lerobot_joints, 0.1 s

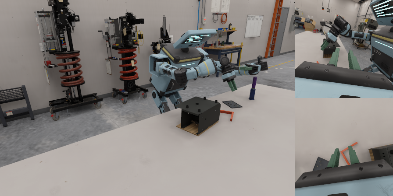R joints 114 12 -70 79 -124 89 51, 663 -30 214, 49 7 -87, 15 -99 0, 28. L joints 92 35 -34 64 -38 93 -69, 580 199 316, -23 -97 1, -97 23 0, 28. Torso joints 362. Base. Camera 1358 -1208 624, -79 50 -35, 55 83 -4
{"right_j1.pos": 114.2, "right_j2.pos": 12.5, "right_j3.pos": -69.6, "right_j4.pos": 78.7, "right_j5.pos": -124.1, "right_j6.pos": 89.2, "right_j7.pos": 51.3, "right_grip.pos": 26, "left_j1.pos": 92.2, "left_j2.pos": 35.2, "left_j3.pos": -34.1, "left_j4.pos": 64.4, "left_j5.pos": -38.3, "left_j6.pos": 92.6, "left_j7.pos": -69.2, "left_grip.pos": 26, "t1.pos": 362.2, "forward.pos": 0.0, "left.pos": 0.0, "turn_left.pos": 0.0}

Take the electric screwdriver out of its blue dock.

{"right_j1.pos": 114.2, "right_j2.pos": 12.4, "right_j3.pos": -69.7, "right_j4.pos": 78.5, "right_j5.pos": -124.0, "right_j6.pos": 89.1, "right_j7.pos": 51.2, "right_grip.pos": 26, "left_j1.pos": 92.2, "left_j2.pos": 35.2, "left_j3.pos": -34.1, "left_j4.pos": 64.2, "left_j5.pos": -38.3, "left_j6.pos": 92.6, "left_j7.pos": -69.2, "left_grip.pos": 26, "t1.pos": 362.2, "forward.pos": 1.9, "left.pos": 34.5, "turn_left.pos": 0.0}
